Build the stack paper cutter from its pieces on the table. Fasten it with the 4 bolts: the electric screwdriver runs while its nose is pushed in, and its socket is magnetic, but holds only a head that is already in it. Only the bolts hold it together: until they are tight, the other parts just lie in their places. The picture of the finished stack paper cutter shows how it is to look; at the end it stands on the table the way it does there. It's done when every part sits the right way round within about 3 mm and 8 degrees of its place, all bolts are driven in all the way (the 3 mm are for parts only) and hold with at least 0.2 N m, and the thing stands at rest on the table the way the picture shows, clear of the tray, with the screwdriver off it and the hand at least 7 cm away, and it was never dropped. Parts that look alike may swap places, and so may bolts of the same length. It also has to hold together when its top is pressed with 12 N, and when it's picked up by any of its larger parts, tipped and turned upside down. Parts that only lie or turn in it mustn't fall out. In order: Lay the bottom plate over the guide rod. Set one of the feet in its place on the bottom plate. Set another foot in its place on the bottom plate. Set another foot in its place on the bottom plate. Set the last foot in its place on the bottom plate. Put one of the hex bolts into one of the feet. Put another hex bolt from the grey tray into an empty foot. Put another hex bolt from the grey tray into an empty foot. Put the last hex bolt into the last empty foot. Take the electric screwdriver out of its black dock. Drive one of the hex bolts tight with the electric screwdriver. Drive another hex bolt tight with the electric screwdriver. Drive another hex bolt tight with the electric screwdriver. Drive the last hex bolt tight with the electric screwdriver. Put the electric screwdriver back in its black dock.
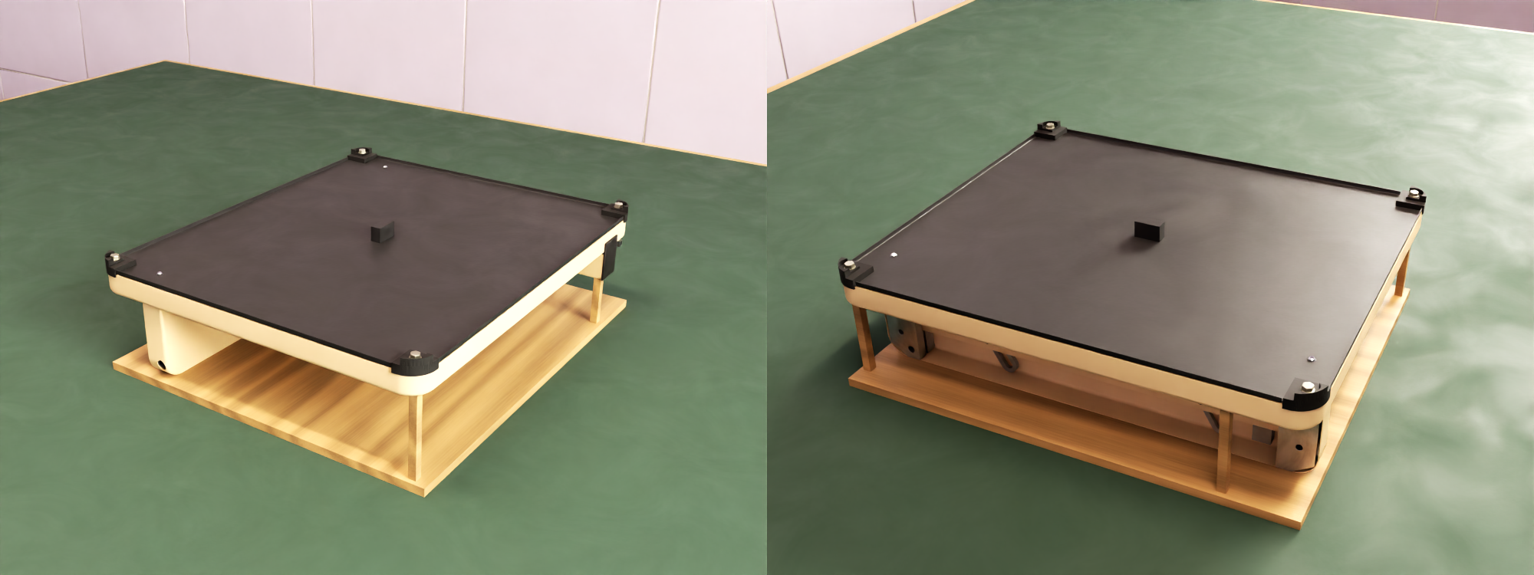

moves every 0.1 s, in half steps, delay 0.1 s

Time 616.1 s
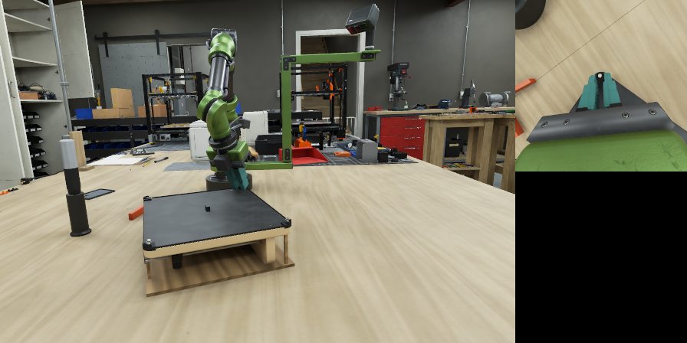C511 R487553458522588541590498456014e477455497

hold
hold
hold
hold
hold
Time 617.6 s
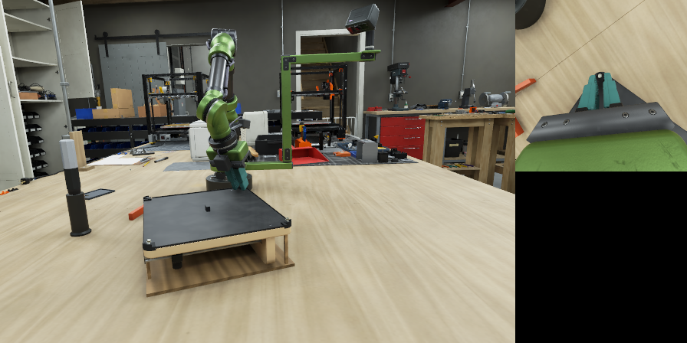C511 R487553458522588541590498456014e477455497

hold
hold
hold
hold
hold
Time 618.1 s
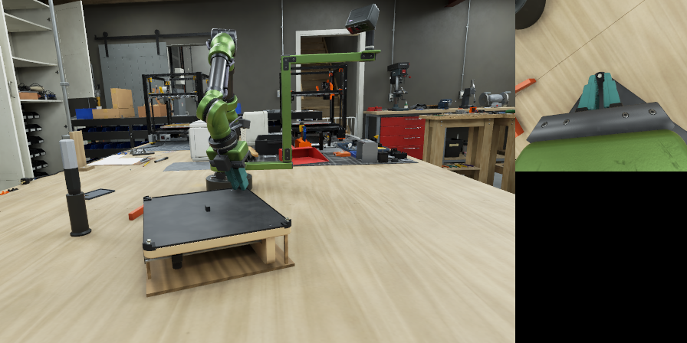C511 R487553458522588541590498456014e477455497

hold
hold
hold
hold
hold
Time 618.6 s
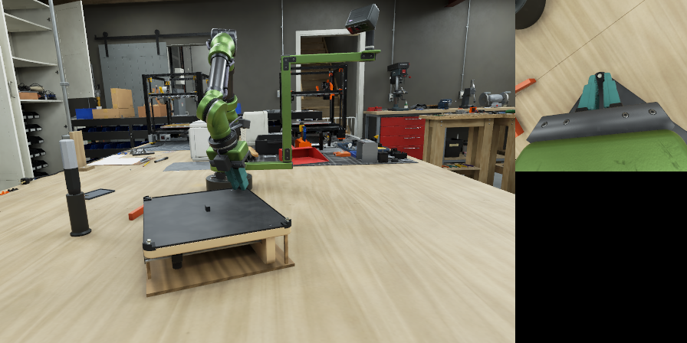C511 R487553458522588541590498456014e477455497

hold
hold
hold
hold
hold
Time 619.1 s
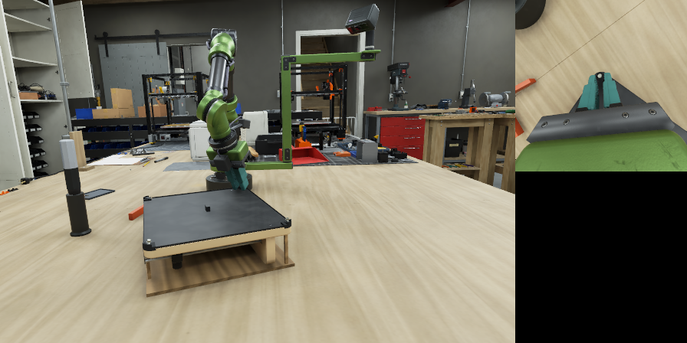C511 R487553458522588541590498456014e477455497

hold
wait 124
R500494500
R500486500
R494476499498504500500
R482468500498512500500
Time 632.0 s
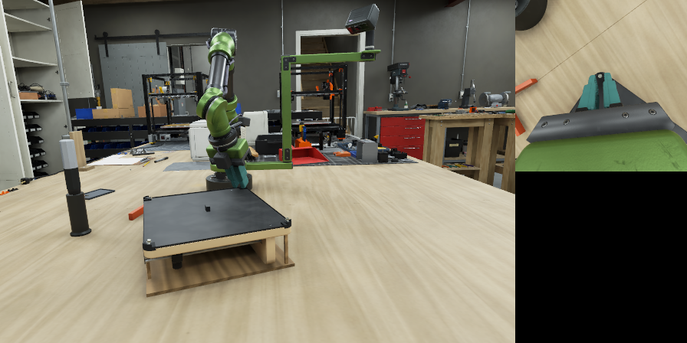C511 R487551458522588541590498456014e477455497

R455470500497528503497
R426480501493548506507
R406488501490560509500
R398492501490564510500
R397496505492566512500
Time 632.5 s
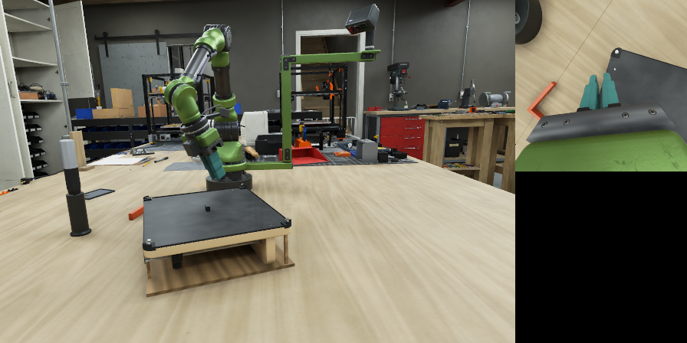C511 R467545458531592522562498422011e470449507

R396500514494566512500
R397500524495566513500
R400498529497566515500
R403498535499566515500
R405502542501564514500
